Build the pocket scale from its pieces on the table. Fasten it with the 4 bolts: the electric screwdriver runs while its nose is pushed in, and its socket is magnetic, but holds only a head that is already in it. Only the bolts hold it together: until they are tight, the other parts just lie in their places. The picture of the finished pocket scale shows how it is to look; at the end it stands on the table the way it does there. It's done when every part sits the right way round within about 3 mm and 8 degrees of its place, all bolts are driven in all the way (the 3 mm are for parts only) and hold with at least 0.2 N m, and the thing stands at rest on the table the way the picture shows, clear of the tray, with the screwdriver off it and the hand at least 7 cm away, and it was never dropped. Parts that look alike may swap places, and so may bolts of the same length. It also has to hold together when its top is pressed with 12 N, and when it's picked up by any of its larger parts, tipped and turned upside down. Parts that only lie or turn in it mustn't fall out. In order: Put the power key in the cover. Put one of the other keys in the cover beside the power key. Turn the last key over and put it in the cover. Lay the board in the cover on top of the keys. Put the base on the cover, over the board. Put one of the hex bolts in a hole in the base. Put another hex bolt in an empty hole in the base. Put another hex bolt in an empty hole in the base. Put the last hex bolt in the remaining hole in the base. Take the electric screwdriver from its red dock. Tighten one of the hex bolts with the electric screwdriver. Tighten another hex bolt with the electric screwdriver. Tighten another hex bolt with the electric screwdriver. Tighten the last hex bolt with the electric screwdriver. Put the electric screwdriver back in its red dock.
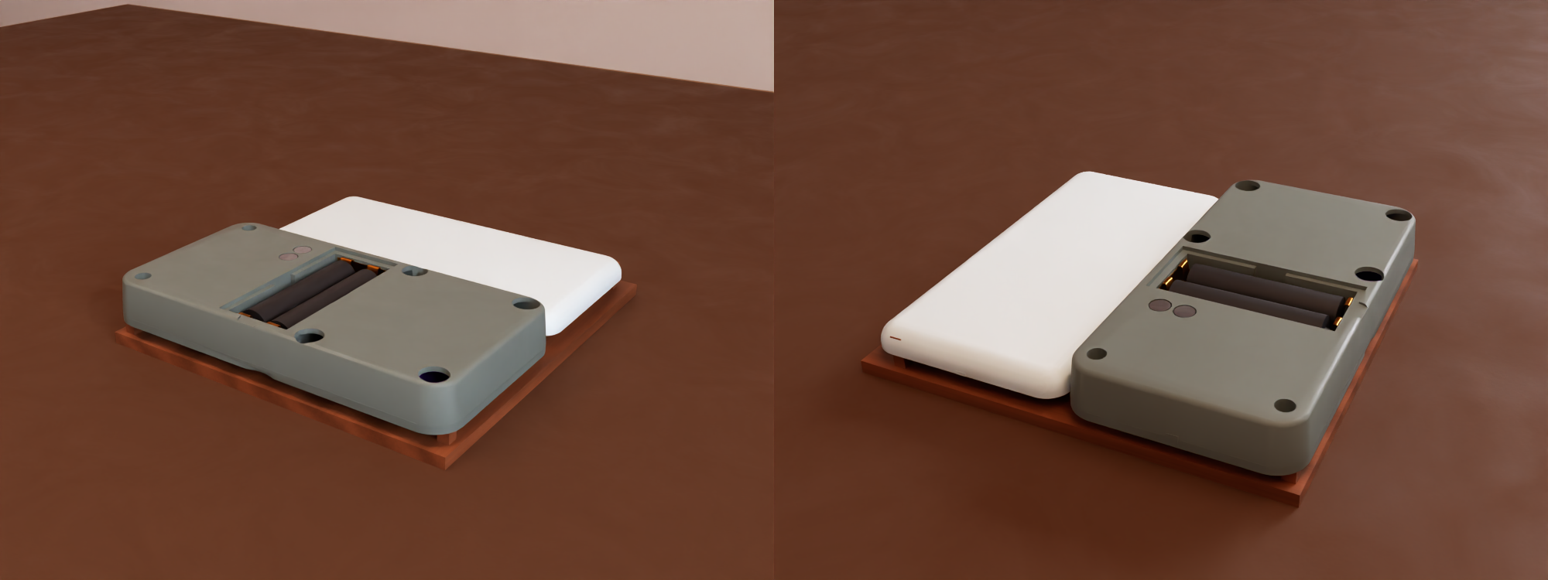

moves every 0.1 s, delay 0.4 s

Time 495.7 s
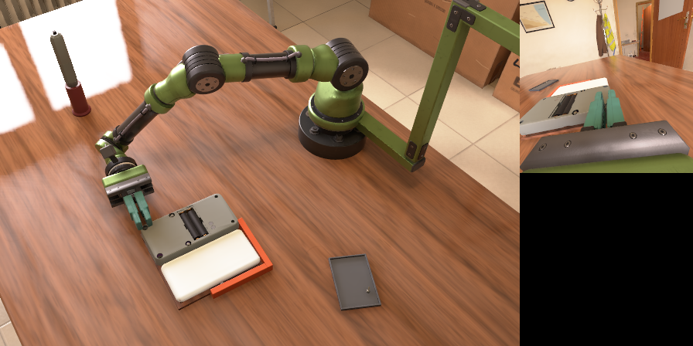C550 R441719399545506411411500455010e471661451

hold
hold
hold
R500498500
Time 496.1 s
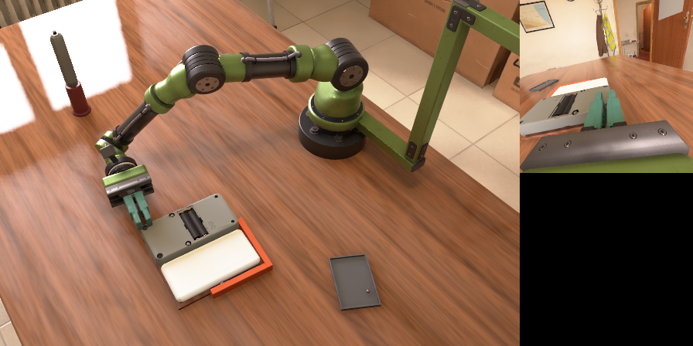C550 R441719399545506411411500455010e471661451

R500495500
R500490500
R500486500
R501482500
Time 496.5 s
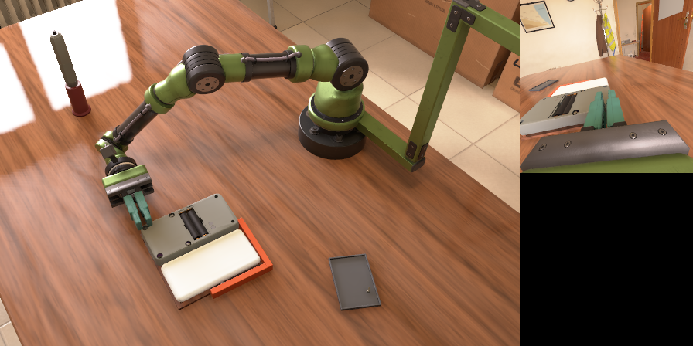C550 R441719399545506411411500455010e471661451

R502480499500499501500
R506483497499497504500
R511487495499495506500
R516492493500492509500
